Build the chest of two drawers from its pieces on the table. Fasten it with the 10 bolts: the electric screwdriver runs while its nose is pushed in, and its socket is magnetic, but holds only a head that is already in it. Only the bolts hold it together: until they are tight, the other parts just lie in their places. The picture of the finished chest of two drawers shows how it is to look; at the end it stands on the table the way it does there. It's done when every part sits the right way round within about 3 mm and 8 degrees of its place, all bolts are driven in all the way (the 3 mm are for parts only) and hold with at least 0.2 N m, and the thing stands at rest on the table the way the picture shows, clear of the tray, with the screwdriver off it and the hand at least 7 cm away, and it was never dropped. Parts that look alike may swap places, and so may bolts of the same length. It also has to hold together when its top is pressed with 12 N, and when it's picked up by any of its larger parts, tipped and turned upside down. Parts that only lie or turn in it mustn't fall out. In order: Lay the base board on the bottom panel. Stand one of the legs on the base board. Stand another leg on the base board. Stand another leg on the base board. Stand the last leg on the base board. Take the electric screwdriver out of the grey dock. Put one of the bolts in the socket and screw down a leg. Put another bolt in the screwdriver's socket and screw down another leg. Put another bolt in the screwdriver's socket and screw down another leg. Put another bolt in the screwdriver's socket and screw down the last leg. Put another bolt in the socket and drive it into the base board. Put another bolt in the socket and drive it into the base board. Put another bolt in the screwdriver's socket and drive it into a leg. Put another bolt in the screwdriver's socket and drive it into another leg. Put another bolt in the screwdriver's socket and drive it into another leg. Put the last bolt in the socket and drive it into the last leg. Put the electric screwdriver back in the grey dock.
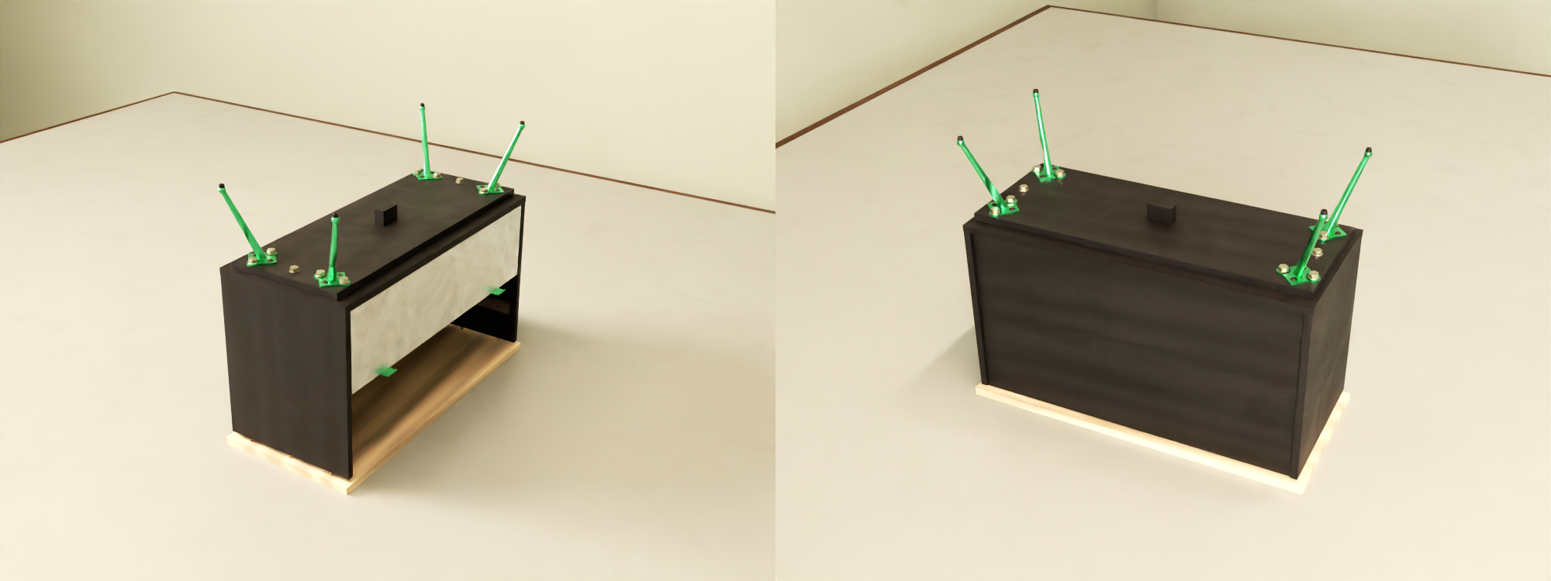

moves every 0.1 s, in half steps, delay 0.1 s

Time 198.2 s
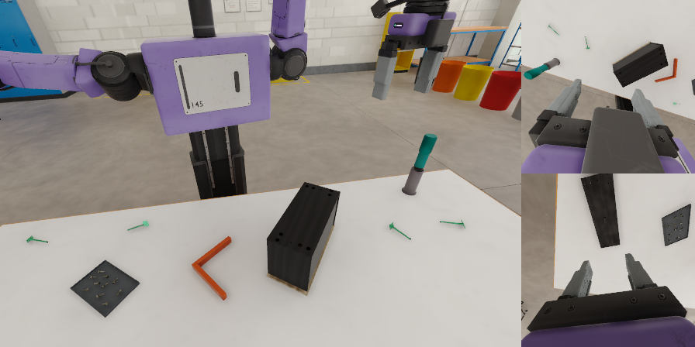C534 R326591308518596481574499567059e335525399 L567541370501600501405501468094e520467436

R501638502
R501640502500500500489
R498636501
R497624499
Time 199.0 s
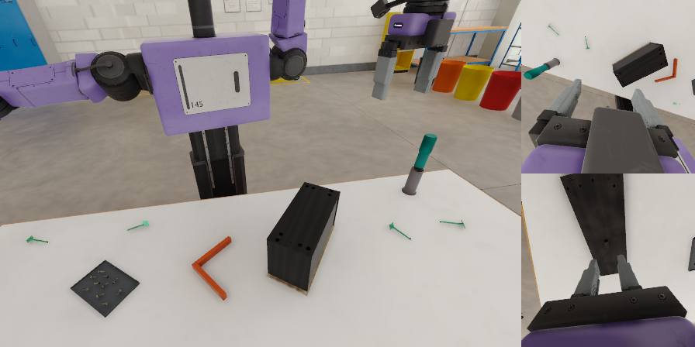C534 R326630308519596481574499567035e337539390 L567541370501600501405501468094e520467436

R500508500
hold
hold
hold
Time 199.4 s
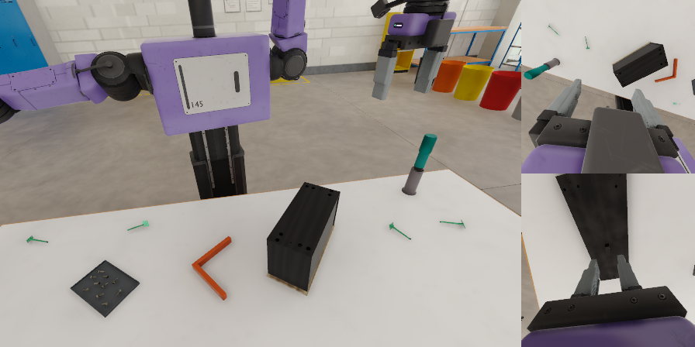C534 R326634308518596481574499567035e338541389 L567541370501600501405501468094e520467436

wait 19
R500502500500500500492
R499516503
R498532505500500500492
R498544507500498500500
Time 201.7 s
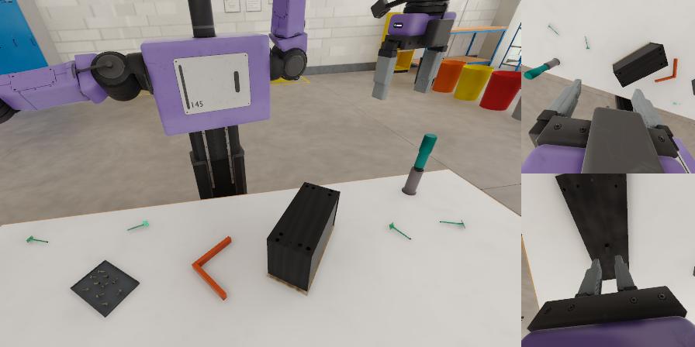C534 R326635308518596481574499567022e338541389 L567541370501600501405501468094e520467436

R498550507
R499546503
R501540502
hold
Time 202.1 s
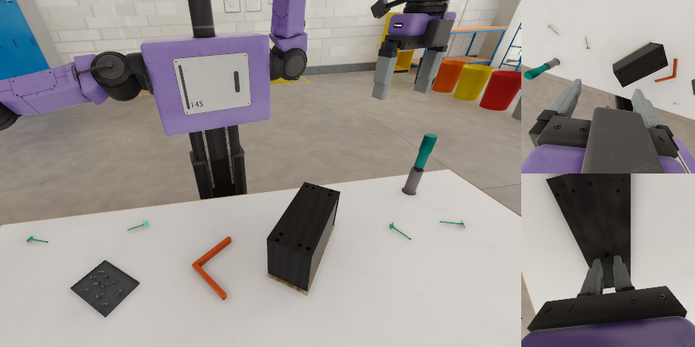C534 R325641309519596481573499568022e339544387 L567541370501600501405501468094e520467436

R500512500
hold
hold
hold
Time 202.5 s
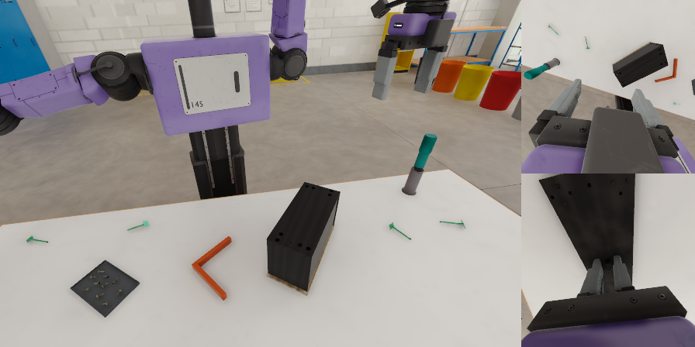C534 R325644309518596481574499568022e340546386 L567541370501600501405501468094e520467436

R500500500500500500478
hold
hold
hold
hold
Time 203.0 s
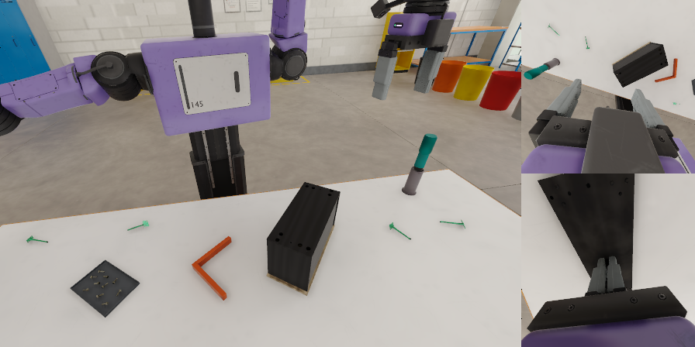C534 R325644309519596481573499568007e340546386 L567541370501600501405501468094e520467436

hold
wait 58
R501486502
R503464501
R523444505501496496500
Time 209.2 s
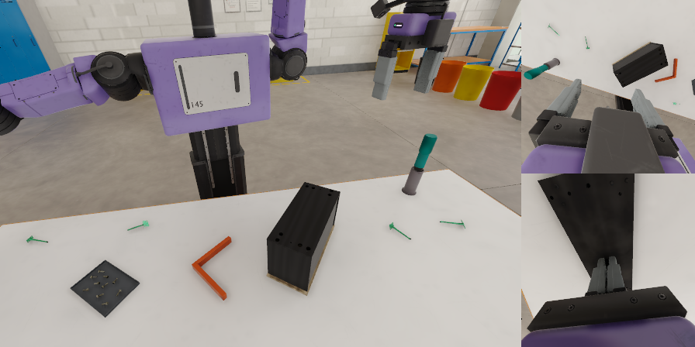C534 R325643309518596481573499568007e339545387 L567541370501600501405501468094e520467436

R558436513500488489500
R596438525502480482500
R623440534505476479500
R637442538506474476500
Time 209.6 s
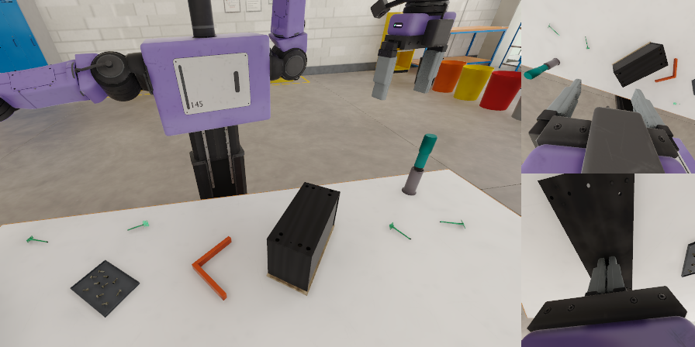C534 R334635311524595483569495572007e337540390 L567541370501600501405501468094e520467436

R641442538506472476500
R642446540504470475500
R641448538505468477500e497476514
R642452540505468477500
